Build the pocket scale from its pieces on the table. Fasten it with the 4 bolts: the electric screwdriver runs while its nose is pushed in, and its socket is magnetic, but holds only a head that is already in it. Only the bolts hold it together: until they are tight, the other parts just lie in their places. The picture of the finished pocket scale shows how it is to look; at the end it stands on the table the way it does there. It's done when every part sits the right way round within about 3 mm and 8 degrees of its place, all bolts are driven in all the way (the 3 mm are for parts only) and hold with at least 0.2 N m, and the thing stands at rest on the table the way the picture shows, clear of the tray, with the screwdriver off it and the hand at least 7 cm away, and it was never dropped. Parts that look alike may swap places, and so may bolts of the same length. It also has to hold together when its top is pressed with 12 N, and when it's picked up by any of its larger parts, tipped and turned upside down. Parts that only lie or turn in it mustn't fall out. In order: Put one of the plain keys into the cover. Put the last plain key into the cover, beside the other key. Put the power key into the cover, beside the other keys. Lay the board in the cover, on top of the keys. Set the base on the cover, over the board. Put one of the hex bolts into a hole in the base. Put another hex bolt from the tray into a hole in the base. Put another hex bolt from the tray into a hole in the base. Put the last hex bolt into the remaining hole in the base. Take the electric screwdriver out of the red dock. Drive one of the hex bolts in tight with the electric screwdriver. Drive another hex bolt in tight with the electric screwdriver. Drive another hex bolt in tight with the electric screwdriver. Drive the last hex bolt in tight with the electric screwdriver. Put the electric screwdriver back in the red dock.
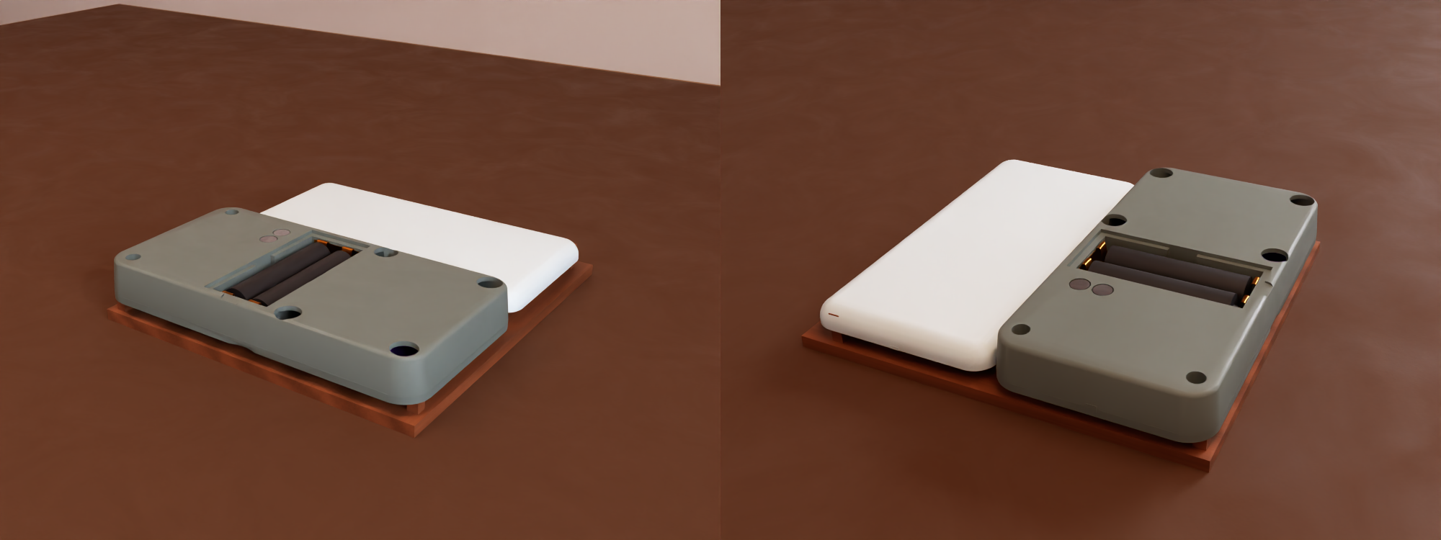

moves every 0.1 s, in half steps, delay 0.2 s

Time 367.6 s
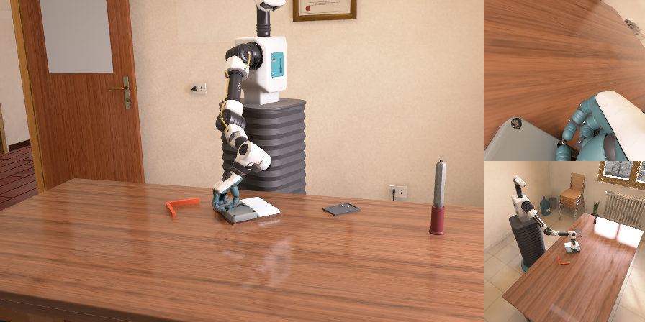C514 R478656676499600500406499466000t518536605i518559607m507544570r490540562l479540556e484593763

hold
hold
hold
hold
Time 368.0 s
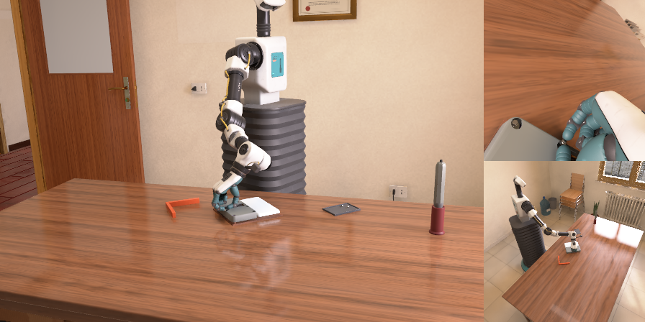C514 R478656676499600500406499466000t518536605i518559607m507544570r490540562l479540556e484593763

hold
Rt500499501i500500501m500500504r500500504l500499503
hold
R500494502t500497501i500502501l500500503
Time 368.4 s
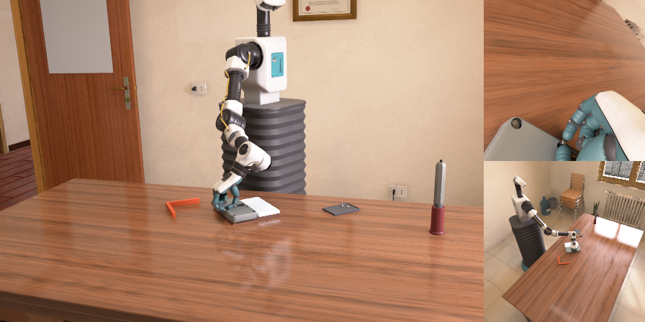C514 R478656676499600500406499466000t518536605i518559607m507544570r490540562l479540556e484593763

R500486502
R497476506
R491472521
R485472536
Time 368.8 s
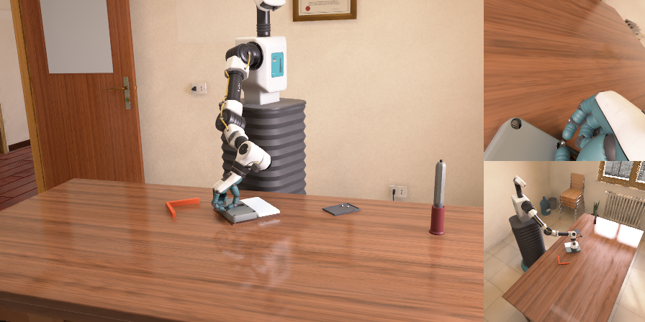C514 R478656676499600500406499466003t518534606i518561608m507543574r490540566l479539560e484592764

R484472540
R489476535
R495486520
hold
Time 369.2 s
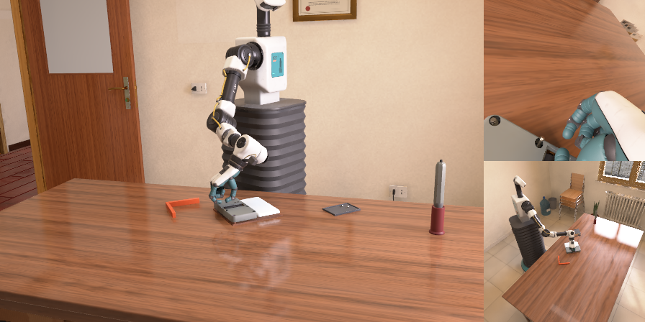C514 R475650682499600499406499466004t518533606i518561608m507543574r490540566l479539560e473593768

hold
hold
hold
hold
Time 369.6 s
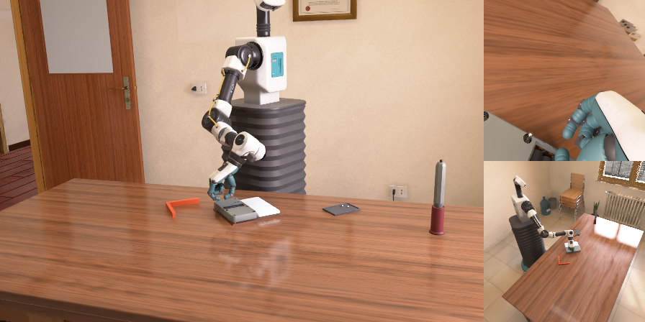C514 R475649684499600500406499466004t518533606i518561608m507543574r490540566l479539560e470593769

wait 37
R500496502500498500500t500498500i500502499
R500496500500488500500
R499496496500478500500
R497496494500470500500
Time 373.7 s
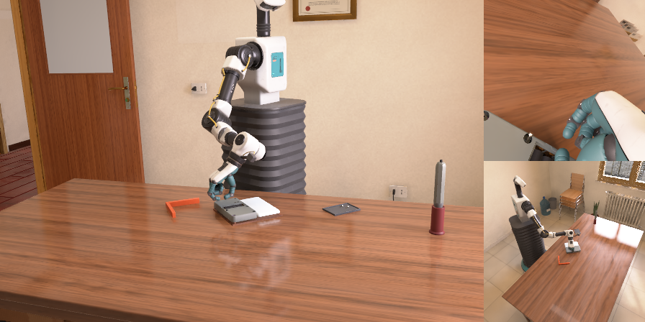C514 R475649684499600500406499465005t518533606i518561608m507543574r490540566l479539560e469593769

R499496492500468500500
R497496492500466500500
R497498494500464500500
R497496494498464500500
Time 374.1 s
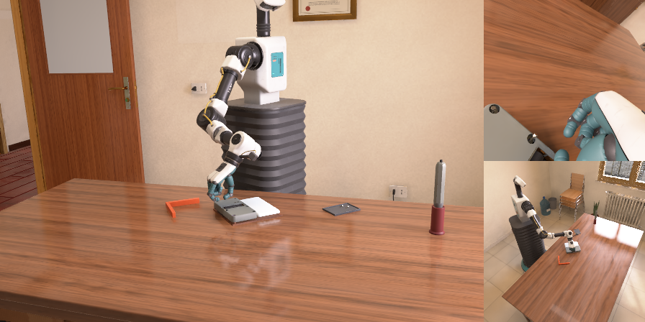C514 R474649683499600500415499448007t518532606i518563607m507543574r490540566l479539560e464591771

R499496492498464500500
R499496492500464500500
R499498492500464500500
R499498492500464500500
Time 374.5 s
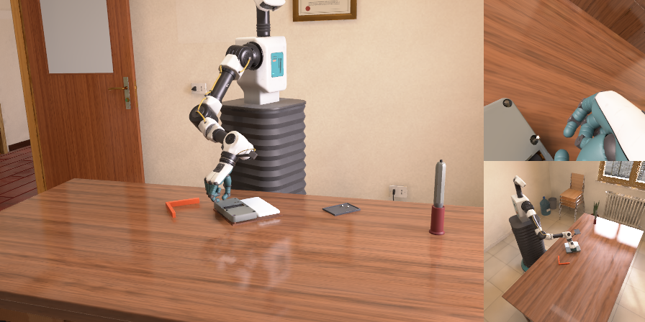C514 R473649680499600499434499425007t518532606i518563607m507543574r490540566l479539560e456588773

R499498492500464498500
R499496492500464498500
R499494492498464500500
R497496492498464500500
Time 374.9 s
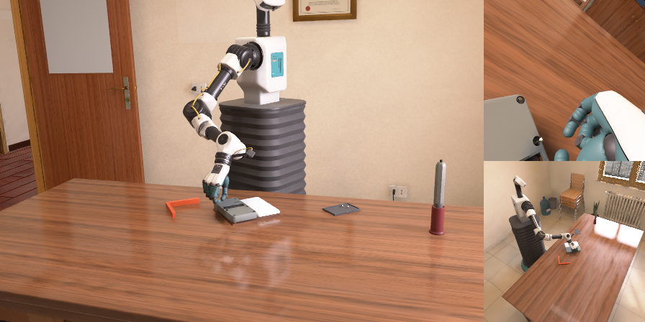C514 R473649678500600500456500410007t518532606i518563607m507543574r490540566l479539560e450583773

R497496492500464500500
R497496492500464500500
R497498492500466500500
R497498492500466500500
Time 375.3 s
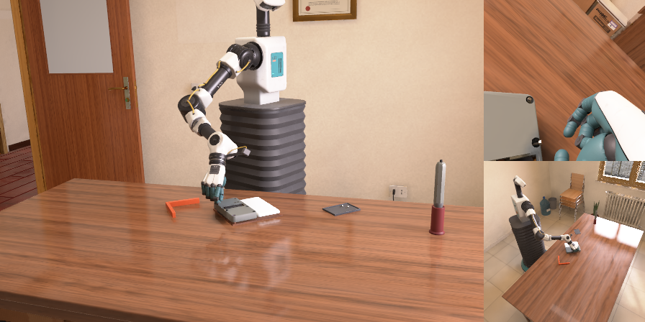C514 R472649676500600499482499402007t518532606i518563607m507543574r490540566l479539560e445578772

R499498492500464500500
R499496490500464500500
R497496492500464500500
R497496492500464500500
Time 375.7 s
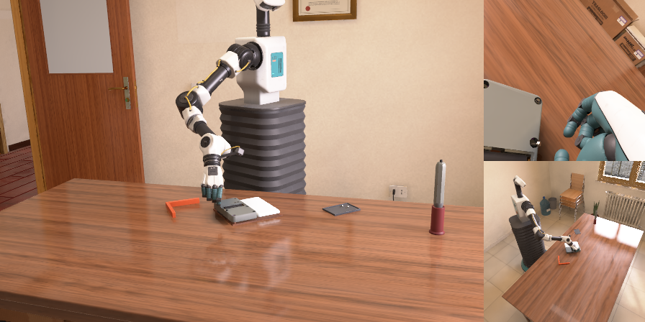C514 R471650674500600500505500400007t518532606i518563607m507543574r490540566l479539560e443574770

R497496492500464500500
R499496492500464500500
R501494494500466500500
R501496496500470500500
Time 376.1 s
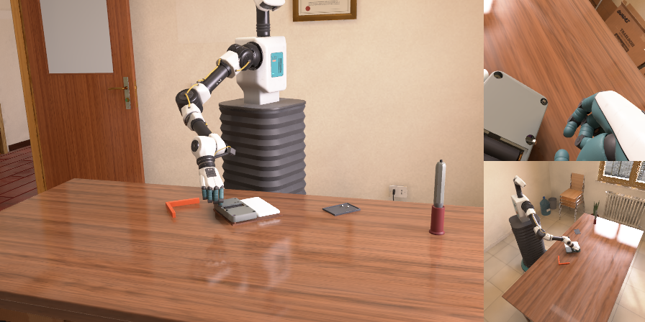C514 R470650672500600500530500405007t518532606i518563607m507543574r490540566l479539560e443571768

R501496496500476500500
R500496498500480500500
R500496498500484500500
hold
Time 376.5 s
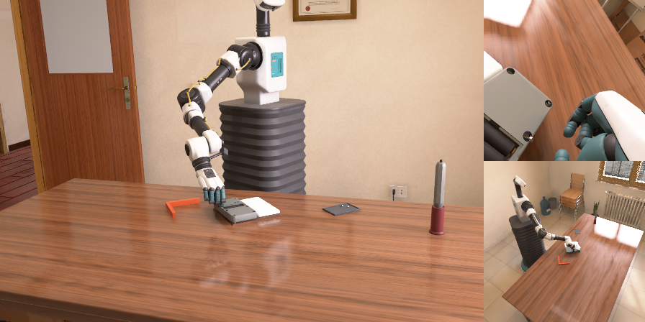C514 R470650670500600500552500414007t518532606i518563607m507543574r490540566l479539560e446570764

hold
R503496505500500500500
hold
hold
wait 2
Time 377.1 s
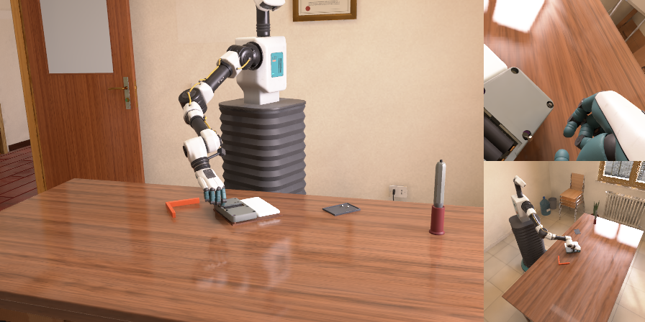C514 R470650669500600500556499417007t518532606i518563607m507543574r490540566l479539560e447570762

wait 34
R509500511500504500500
R521504523500510500500
R527508528500514502500
R525508524500512502500
R518510517498508500500
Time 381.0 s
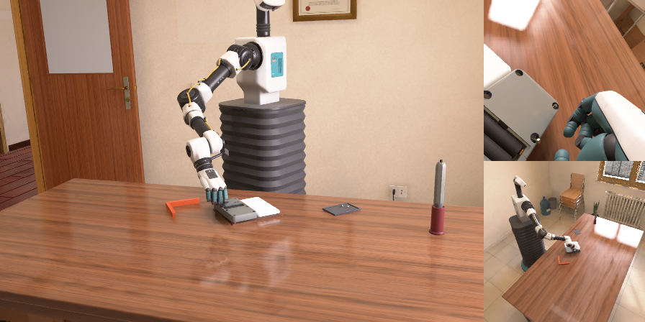C514 R472651672500600500552500415007t518532606i518563607m507543574r490540566l479539560e446570764

R511512510
R507514505500502500500
R506510503
R504506503
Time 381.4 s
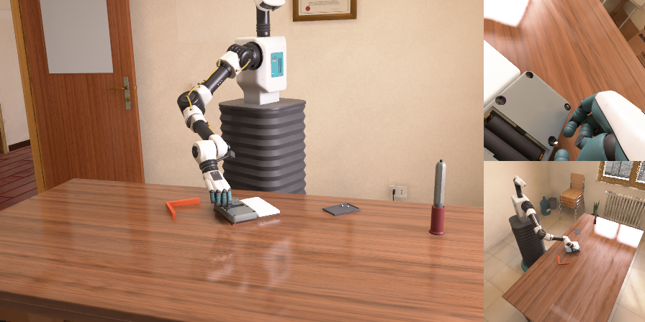C514 R475654675500600499548499412007t518532606i518563607m507543574r490540566l479539560e445573768

hold
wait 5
R502498502
R502500502
R501500504
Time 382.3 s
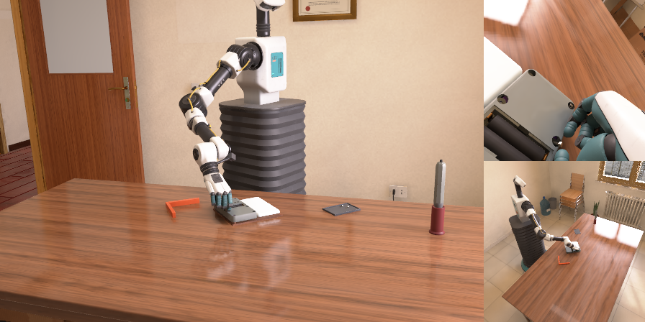C514 R476656675500600499548499412007t518532606i518563607m507543574r490540566l479539560e447576768

R501500504
R503502505
R504502503i499500501
R502496502i499500501
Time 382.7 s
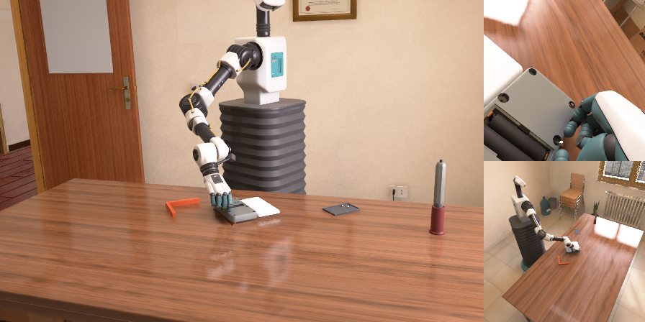C514 R476657675500600499548499412007t518532606i518563607m507543574r490540566l479539560e447576768

hold
hold
Ri500500501
hold
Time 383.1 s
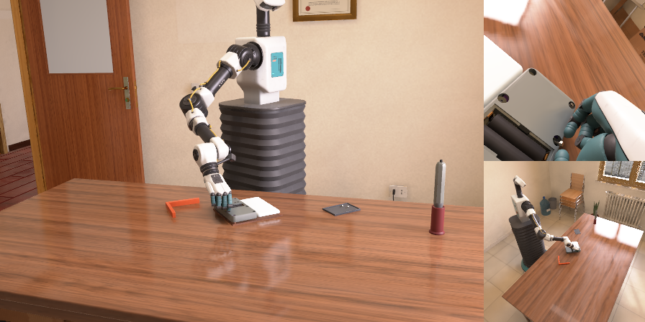C514 R476656675500600499548499412007t518531606i518562607m507543574r490540566l479539560e447576768

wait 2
Ri499501501
Rt500505500i500495501
Ri501495500
Ri501495500
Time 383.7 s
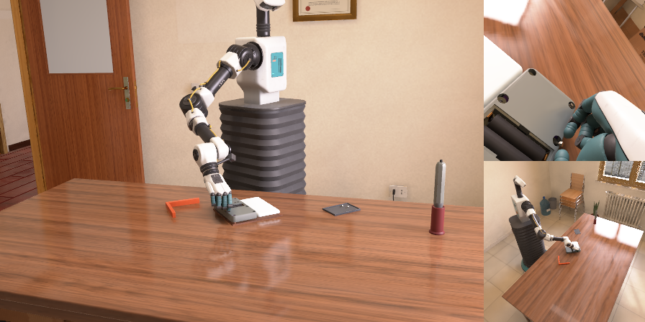C514 R476656675500600499548499412006t518531606i518562608m507543574r490540566l479539560e447576768

R501500504t500502500i500500499
hold
Rt500501500
Rt500498499i500498500r500500499l500500499
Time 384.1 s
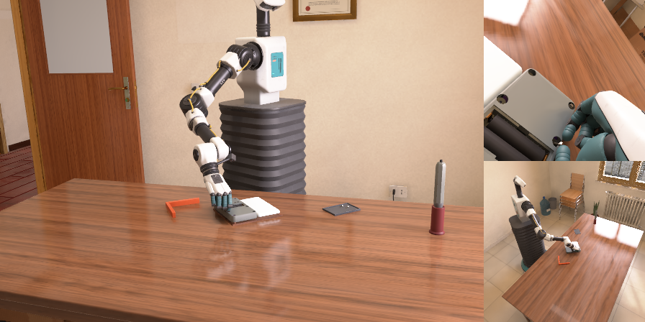C514 R476656674500600499548499412000t518537606i518558607m507543574r490540566l479539560e447576768

Rt500500498i500496499m500500497r500500497l500500497
Rl501500497
Rt500502499i500497499m500500497r500500497
Ri500498500m500500497r500500497l501500498
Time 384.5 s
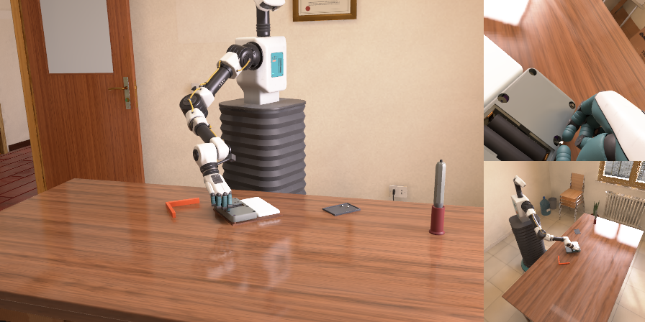C514 R476657675500600499548499412000t518536605i519556606m507544572r490540564l479539558e447576768

Rm500500497r500500497l500500498
Rt500501500m500500497r500500497l500500498
Ri500498500m500500497r500501498l500501498
Rt500502500r500501498
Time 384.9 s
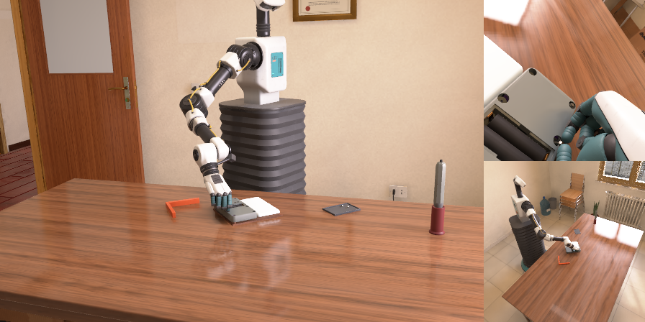C514 R476657675500600499548499412000t518538605i519555606m507544569r490540561l479539555e447576768

Rm500501498l500501499
Rr500501499
Ri500497499
Rt501503499
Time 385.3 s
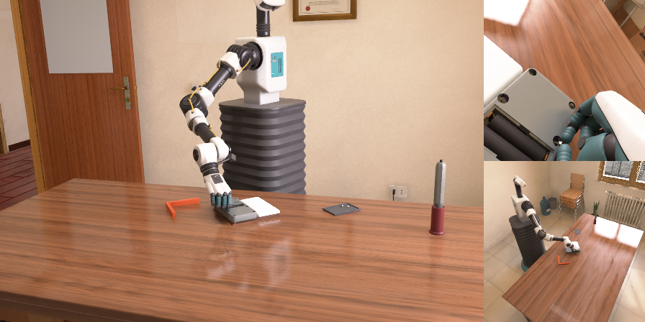C514 R476656675500600499548499412000t517538605i519554607m507544566r490541559l479540553e447576768

hold
hold
hold
hold
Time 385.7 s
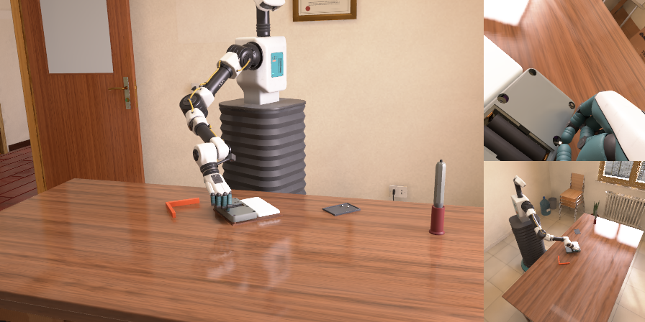C514 R476656675500600499548499412000t518538605i519554607m507545565r490542558l479541553e447576768

hold
R502496502
R502486502
R502476500
R508472499i500498499
R518476498
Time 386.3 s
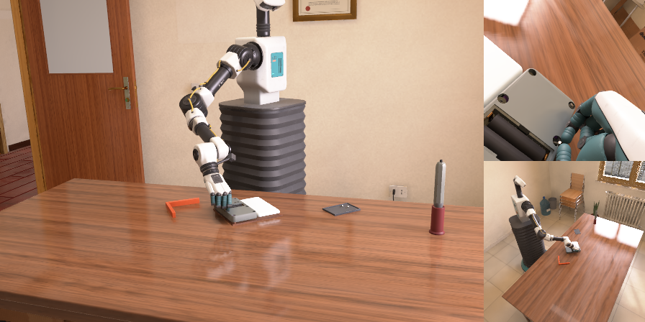C514 R476656675500600499548499412000t518538605i519554607m507545565r490542558l479541553e447576768

R499500504
Rt500502500
hold
hold
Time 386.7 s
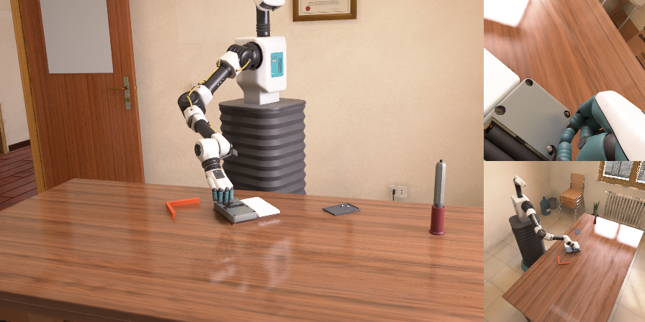C514 R477652674500600499548499412000t518540605i519552607m507545565r490542558l479541553e445574767

R502496502
Ri500498499
R502496502
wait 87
R502478502
R500456500500496500500
R496454497500486500500
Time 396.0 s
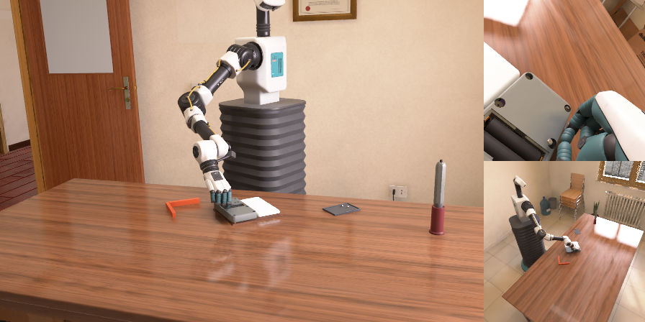C514 R476654674500600499548499412000t518540605i519552607m507545565r490542558l479541553e446574767

R495468493500476500500
R495480491500474500500
R495486491500476500500
R497492494500478500500
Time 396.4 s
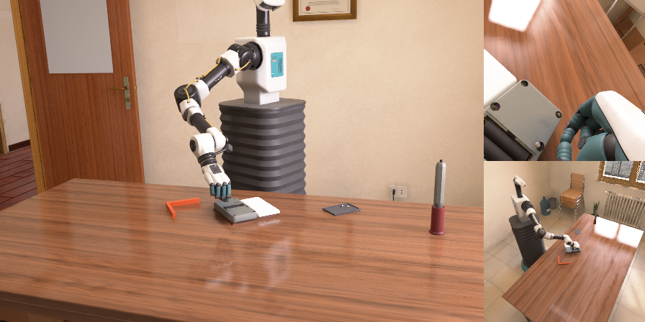C514 R475647673500600499556499417000t518540605i519552607m507545565r490542558l479541553e442566764

R497492495500482500500
R500492500500488500500
hold
hold
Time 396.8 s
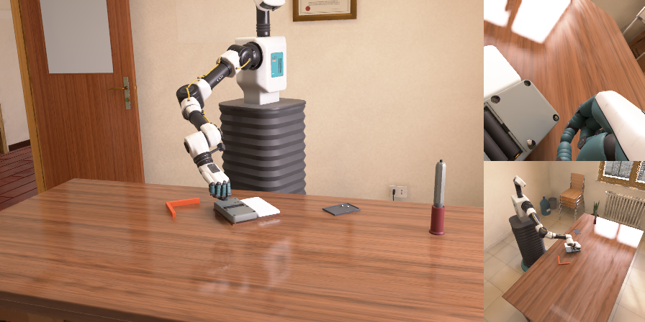C514 R474645671500600499568499427000t518540605i519552607m507545565r490542558l479541553e445565761

R499496504
hold
hold
hold
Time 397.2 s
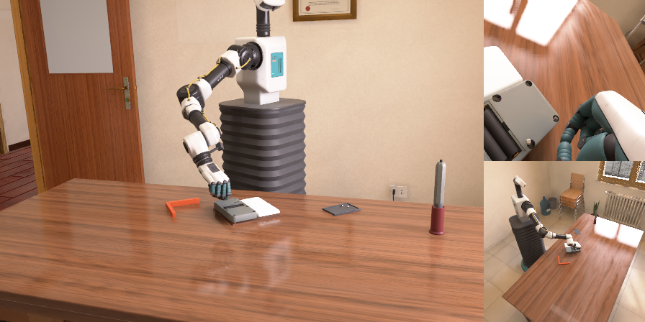C514 R474645671500600499570499428000t518540605i519552607m507545565r490542558l479541553e446565761

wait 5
R505498505
R518508517
R530518528
R534522533
R530520532
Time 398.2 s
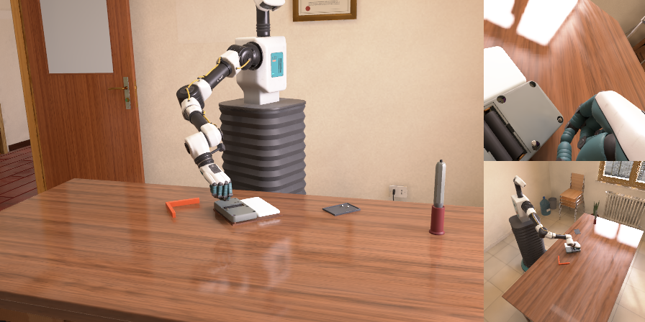C514 R476647673500600499570499428000t518540605i519552607m507545565r490542558l479541553e445566761

R525518528
R521516523
R516514516
R509514509
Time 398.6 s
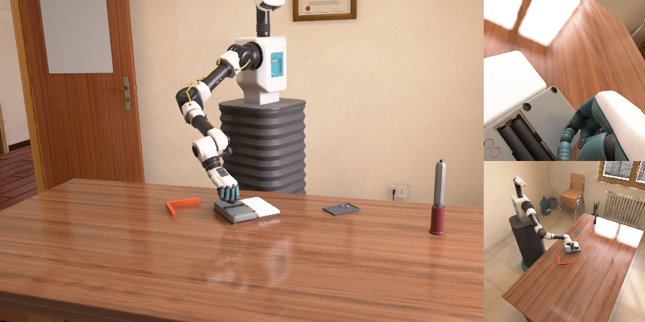C514 R481652679500600499570499428000t518540605i519552607m507545565r490542558l479541553e444569765

R505512505
R504510503
R502506502
hold
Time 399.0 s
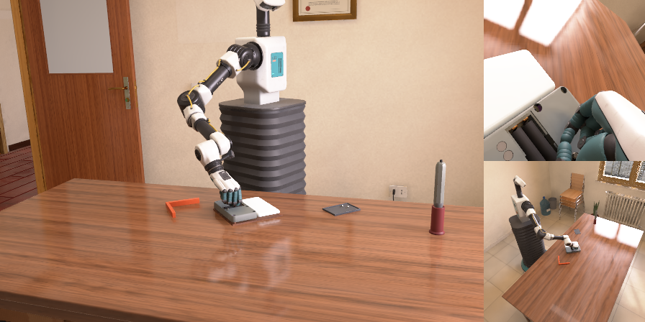C514 R483655680501600499570499428000t518540605i519552607m507545565r490542558l479541553e445573767

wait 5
R501498504
R501500504
R502500502
R502500502
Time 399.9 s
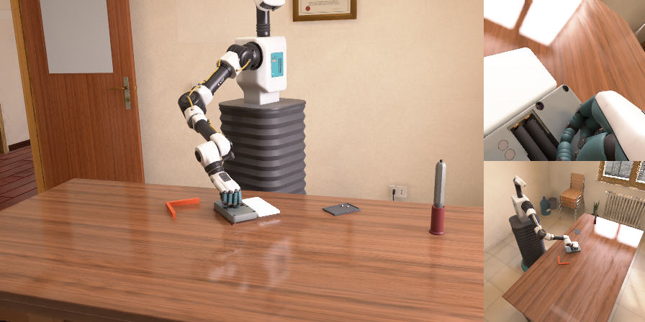C514 R483656680500600499570499428000t518540605i519552607m507545565r490542558l479541553e446574767

R502502502
R502496502i500498500
hold
hold
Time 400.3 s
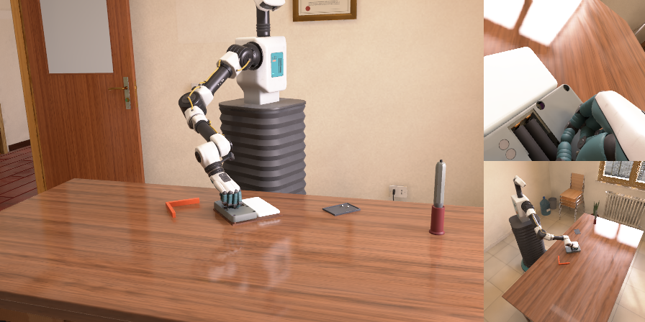C514 R483657680501600499570499428000t518540605i519552606m507545565r490542558l479541553e446574767

Rt500502499
hold
hold
hold
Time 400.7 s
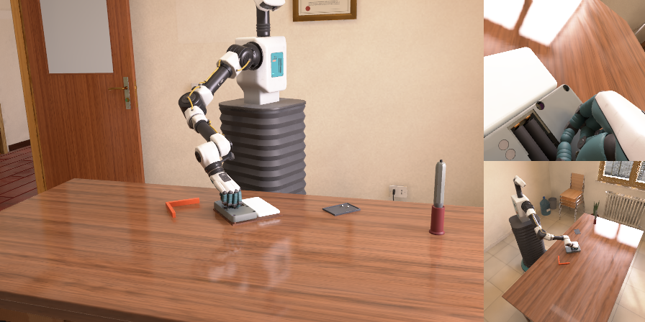C514 R483656680501600499570499428000t518540606i519552607m507545565r490542558l479541553e446574767

hold
hold
R502496502
R502494502502498502500
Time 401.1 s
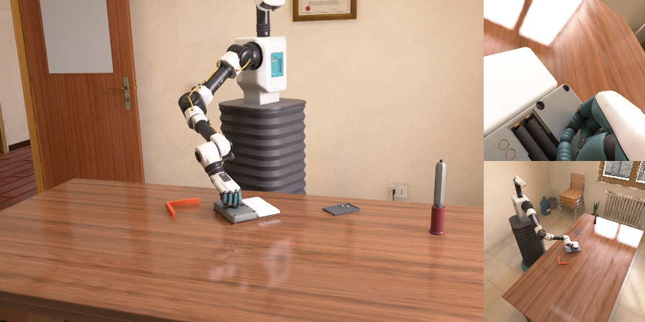C514 R483656680501600499570499428000t518540605i519552607m507545565r490542558l479541553e446574767

R500494500
R498494498t500503499
R498496498
R499494496i500498499
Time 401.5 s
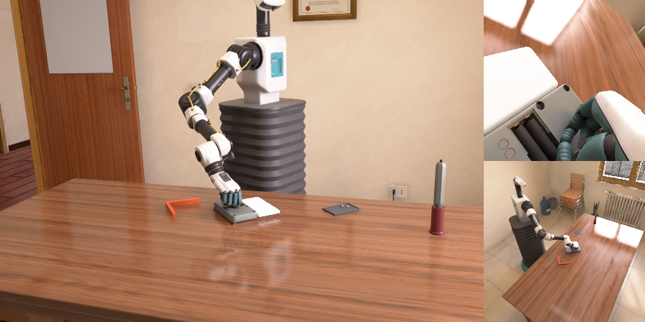C514 R483656680500600500570500429000t518540606i519552607m507545565r490542558l479541553e446574767

hold
R498496498i500497499
R496496499
R498496500
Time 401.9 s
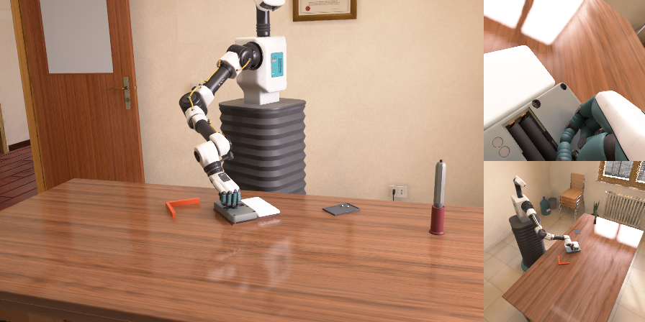C514 R482656679500600500570500429000t518540606i519552607m507545565r490542558l479541553e447574766

R498496498
R498496498
R496496497
R496496497
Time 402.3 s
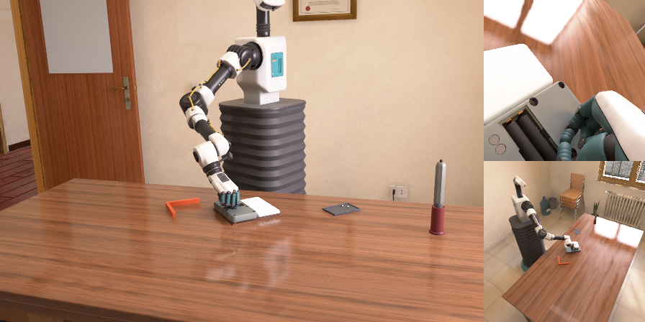C514 R481656678500600500570500429000t518540606i519552608m507545565r490542558l479541553e448574766

R498496500
R498496500
R496496497t500503499
R496494497i500498499
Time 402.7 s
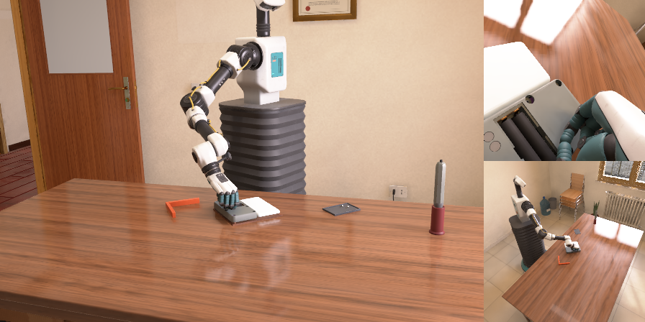C514 R480656677500600500570500429000t518540606i519551607m507545565r490542558l479541553e448574765

R495482495t500501499i500500499m500500502r500500501l500500501
R491466493t500497500i499505500m500498504r500500502
R485456488t500493501i499509501m500497506r500498507l500499506
R480460485t500493501i499509501m500500506l500499505
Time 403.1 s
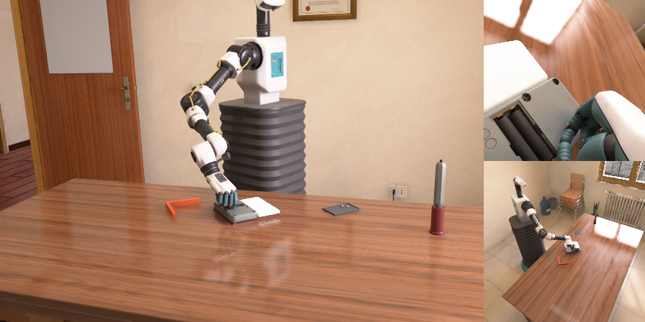C514 R479655676500600500570500429000t518541606i519551607m507545566r490542559l479541553e448573764

R480466481l500499504
R484470484m499501503
R491480491
Rm500500501
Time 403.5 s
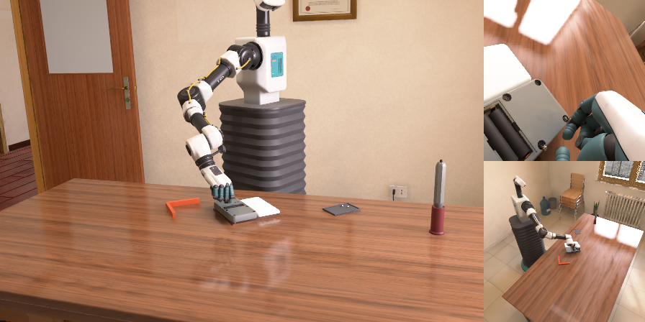C514 R475648672500600500570500429003t518534607i518560608m507543573r490540565l479539559e446568762

hold
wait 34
Rt500502500i500498500
R499498504498508500500t500505500i500495500
R499502506498516500500
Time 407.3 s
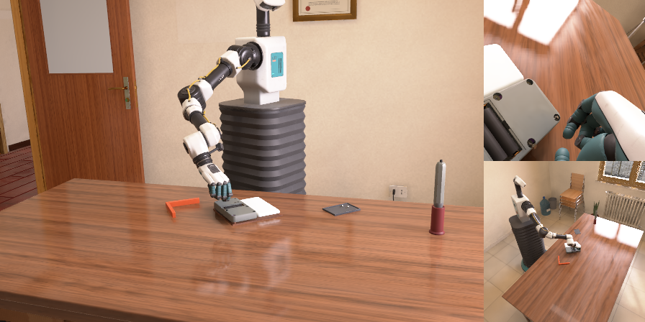C514 R473646671500600500570500429004t518533607i518561608m506543574r490540566l479539559e447566761

R499506508500522500500i501495500
R499508508500524500500i501495500
R499508508498524500500t500501500i501495500
R499508508498522500500t500501500
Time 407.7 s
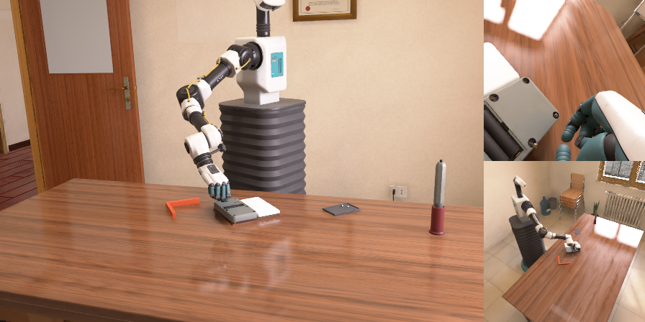C514 R473647671500600500563500422000t518538607i519556608m506543574r490540566l479539559e445566762

R501506506500518500500t500504500
R501506506500518500500t500505499
R501506504500516500500t500502498i500497498m500500499
R501506506500512500500t501504497i501494497m500500497r500501498l500500498
